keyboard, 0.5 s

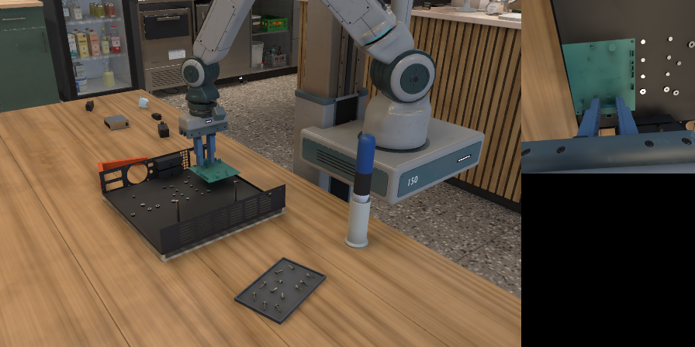R -137 479 1077, 0 100 -1, -80 0 -60, 21. Base. Camera 1304, 0 43 90, 100 0 0

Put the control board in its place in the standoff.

> a2 f12 w3 x21
